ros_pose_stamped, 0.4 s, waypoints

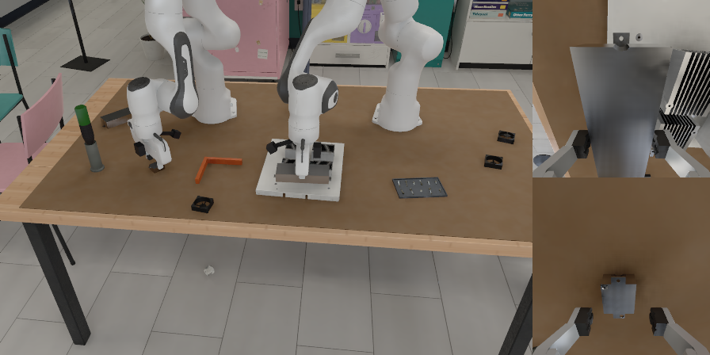R 454 -472 39, 0 0 -100, 68 73 0, 56. L 538 31 101, 1 -1 -100, -100 -3 -1, 59. Camera 1746 107 939, -80 -12 -59, -13 99 -3
right_pose: {position: {x: 0.4537, y: -0.4718, z: 0.0395}, orientation: {x: -0.368, y: -0.930, z: -0.001, w: 0.001}}
right_gripper: {position: 0.0560}
left_pose: {position: {x: 0.5376, y: 0.0314, z: 0.1006}, orientation: {x: 0.719, y: -0.695, z: 0.005, w: 0.000}}
left_gripper: {position: 0.0594}

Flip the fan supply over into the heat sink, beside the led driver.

right_pose: {position: {x: 0.4475, y: -0.4706, z: 0.0255}, orientation: {x: -0.374, y: -0.927, z: -0.002, w: 0.004}}
left_pose: {position: {x: 0.5294, y: 0.0324, z: 0.0706}, orientation: {x: 0.719, y: -0.695, z: 0.005, w: -0.001}}
left_gripper: {position: 0.0494}
